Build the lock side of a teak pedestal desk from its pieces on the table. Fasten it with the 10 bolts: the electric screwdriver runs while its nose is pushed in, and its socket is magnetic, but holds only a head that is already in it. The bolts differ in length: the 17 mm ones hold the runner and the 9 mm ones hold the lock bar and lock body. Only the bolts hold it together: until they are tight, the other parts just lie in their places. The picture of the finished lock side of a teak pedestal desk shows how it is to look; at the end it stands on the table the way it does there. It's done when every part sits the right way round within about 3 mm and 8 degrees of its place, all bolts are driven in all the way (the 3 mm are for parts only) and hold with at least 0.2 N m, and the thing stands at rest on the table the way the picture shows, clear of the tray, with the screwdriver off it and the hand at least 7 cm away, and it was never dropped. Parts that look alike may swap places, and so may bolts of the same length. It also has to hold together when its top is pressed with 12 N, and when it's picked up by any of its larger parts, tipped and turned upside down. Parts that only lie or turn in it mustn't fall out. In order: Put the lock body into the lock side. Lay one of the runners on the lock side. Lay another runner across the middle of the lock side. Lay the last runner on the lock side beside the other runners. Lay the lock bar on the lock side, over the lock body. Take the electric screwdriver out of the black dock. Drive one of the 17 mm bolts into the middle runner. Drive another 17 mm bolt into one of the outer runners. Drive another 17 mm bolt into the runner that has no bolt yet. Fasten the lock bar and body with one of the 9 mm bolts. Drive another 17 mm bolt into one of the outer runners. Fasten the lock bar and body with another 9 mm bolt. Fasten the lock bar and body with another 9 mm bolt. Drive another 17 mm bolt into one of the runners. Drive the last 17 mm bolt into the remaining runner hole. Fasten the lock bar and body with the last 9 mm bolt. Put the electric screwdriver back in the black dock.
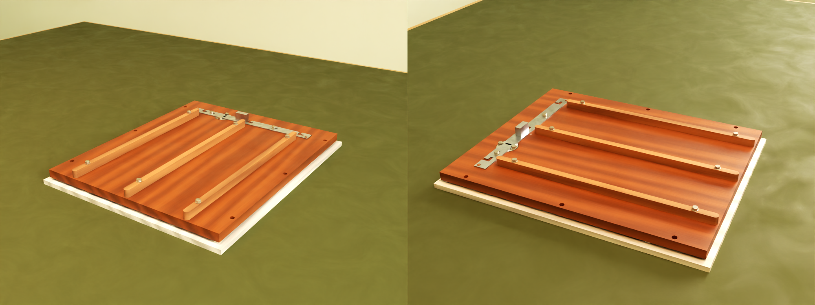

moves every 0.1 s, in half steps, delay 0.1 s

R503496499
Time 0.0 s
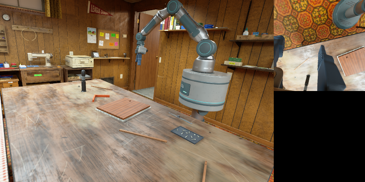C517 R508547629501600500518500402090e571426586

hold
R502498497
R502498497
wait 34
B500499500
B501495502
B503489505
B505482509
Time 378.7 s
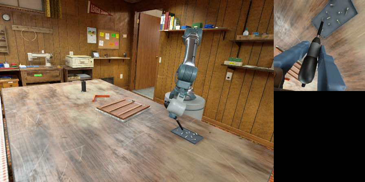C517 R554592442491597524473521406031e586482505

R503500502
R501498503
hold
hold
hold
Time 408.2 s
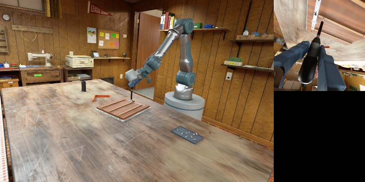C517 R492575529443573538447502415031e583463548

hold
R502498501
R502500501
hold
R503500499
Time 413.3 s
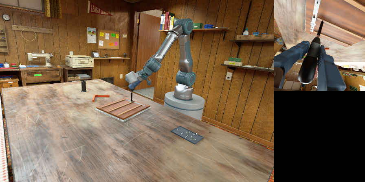C517 R492578528443573538447502415031e581464547

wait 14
R502498501
R502500501
R502502501
R502504501
hold
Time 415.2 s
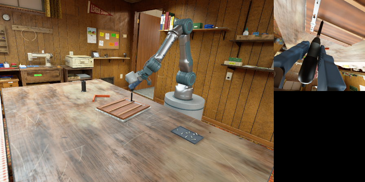C517 R492578528443573538447502415031e581464546

R502502501
hold
R503502499
R504502501
R503502502
R502502504
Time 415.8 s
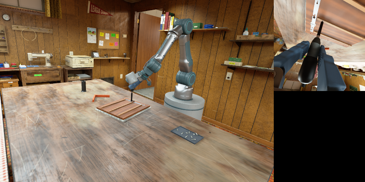C517 R492578528443573538447502415031e581464546

R499504504498500499500
hold
R498502503
R499502502
R500502500
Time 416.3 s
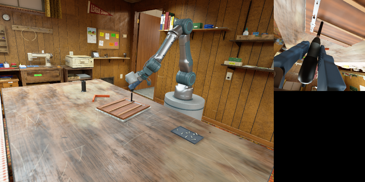C517 R492579528443573537447502415031e581464546

R501502498
R501502498
hold
R502502501
R502502504
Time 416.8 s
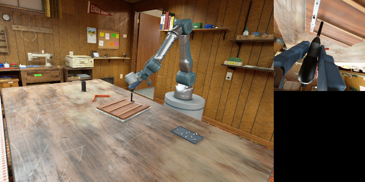C517 R492579528443573538447503415031e580464546

hold
R501502503
hold
hold
R501504503
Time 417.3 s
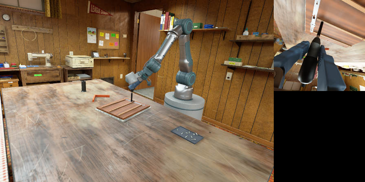C517 R492579528443573538447502415031e580464546

hold
hold
hold
hold
hold
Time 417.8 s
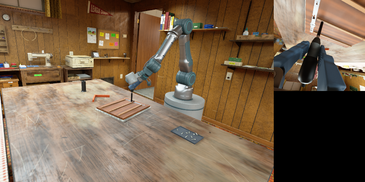C517 R492579528443573538447502415031e580464546

hold
hold
R502504501
hold
hold
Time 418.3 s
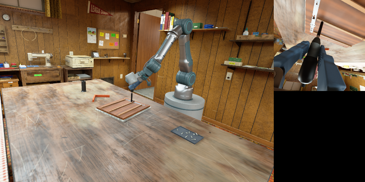C517 R492579528443573538447502415031e580464546

hold
hold
hold
hold
hold
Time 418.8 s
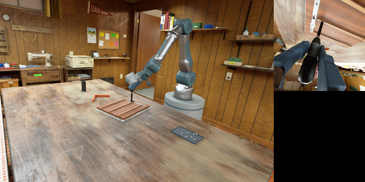C517 R492580528443573538447502415031e580464546

R501504503
hold
hold
hold
hold
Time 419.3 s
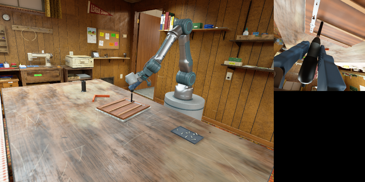C517 R492580528443573538447502415031e580464546

hold
hold
hold
R502504501
hold
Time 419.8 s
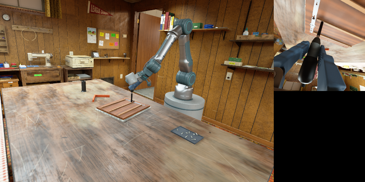C517 R492580528443573538447502415031e580464546

hold
R501502503
hold
hold
hold
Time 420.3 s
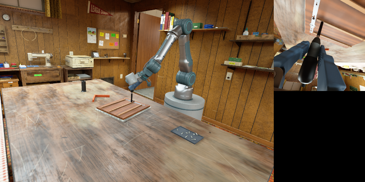C517 R492580528443573538447502415031e580464546

hold
hold
hold
hold
R501504503
hold
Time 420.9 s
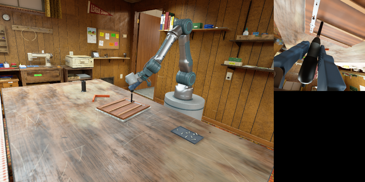C517 R492580528443573538447502415031e580464546

hold
hold
R502504501
hold
hold
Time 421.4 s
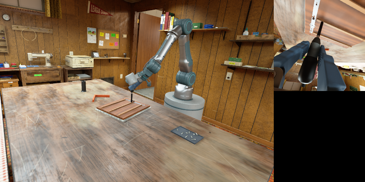C517 R492580528443573538447502415031e580464545

R501504503
hold
hold
hold
hold
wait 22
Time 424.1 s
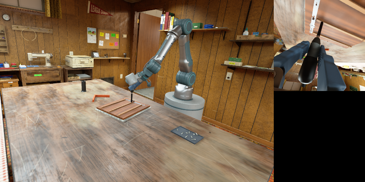C517 R492580528443573538447502415031e580464545

hold
hold
hold
hold
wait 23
R501494503
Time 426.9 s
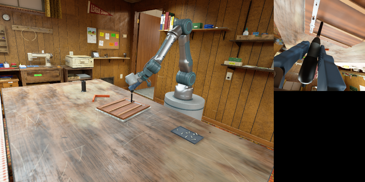C517 R492580528443573538447502415031e580464545

R503476502
R506454499500496500500
R510434492502486501500
R518436473507472497500
R530454445514458490500
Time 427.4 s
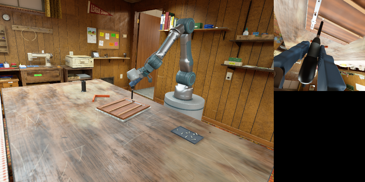C517 R494570526440573533456504410031e588461552

R541474421520448485500
R546490413521444483500
R548502414524444482500
R547510416524444482500
R547514419526444483500
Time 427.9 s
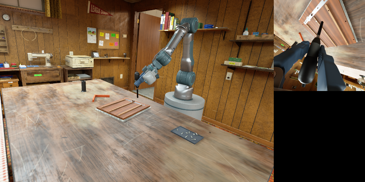C517 R504568505438577519503526404031e593461551

R554512423524444485500
R559510426524444485500
R559510429524444485500
R560514432525444488500
R561516437525444488500
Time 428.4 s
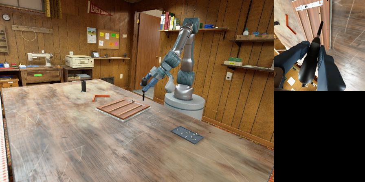C517 R518572485442581507551543426031e594461546

R567518444525444488500
R569516450524442490500
R573516455524442492500
R572514461524442492500
R571512466524444492500
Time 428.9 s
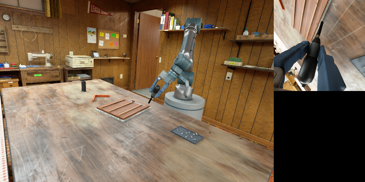C517 R536576472447585497582550471031e597462543

R572510469524444492500
R574508472523442494500
R570508477523442494500
R567508482523442494500
R565508486522442496500
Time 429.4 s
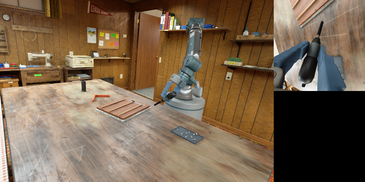C517 R554579465455589491585546526031e601461543

R564506487521440497500
R563504489521440497500
R560504492521440497500
R558502496518442498500
R554500498517442499500
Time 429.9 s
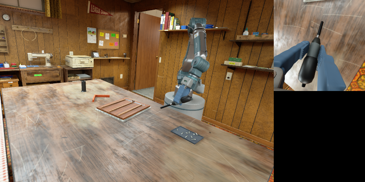C517 R571581462463592485554534577031e604461544

R549500499517440499500
R546500500517440499500
R544498498516440501500
R543498497513440502500
R539500495512438503500
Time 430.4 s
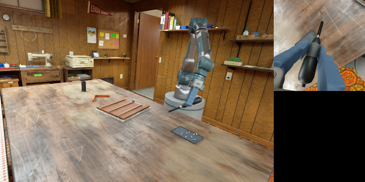C517 R582582461472594481506521598031e605461546

R536498493512438503500
R534498489512440503500
R531500482511442502500
R529504478509442504500
R526512476509446504500
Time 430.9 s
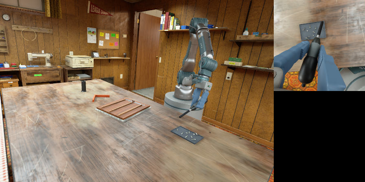C517 R590583457479595478459511590031e606461544

R520524477511452505500
R512534482512460503500
R505540489512468501500
R499538497509478501500
R498536503504488501500
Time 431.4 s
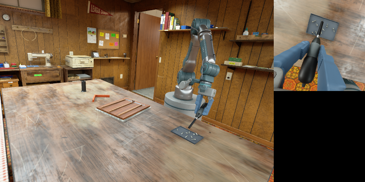C517 R592592452483597482431501572031e606464533

R499528504502494501500
R498522506
R499510504
R499502504
hold
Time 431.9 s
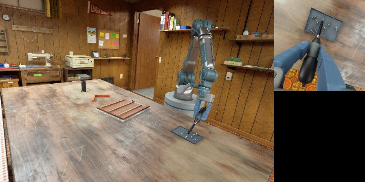C517 R592598453483597483429500570031e605466529

hold
hold
hold
hold
R501496503498500499500
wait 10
R498496499
R495498497
R493498496
